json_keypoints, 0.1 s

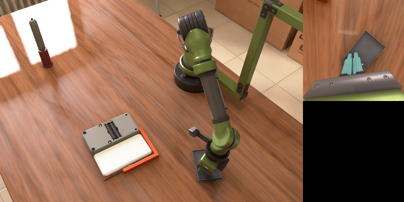R 266 346 19, 5 -15 -99, -95 -32 0, 6. Camera 687 625 912, -39 -52 -76, -80 59 0
{"arm": {"points": [259.9, 364.2, 137.8, 277.8, 350.6, 19.2, 253.2, 342.4, 19.3]}}

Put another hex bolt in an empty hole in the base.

{"arm": {"points": [259.4, 363.4, 141.8, 274.4, 348.9, 23.2, 255.4, 342.5, 23.3]}}
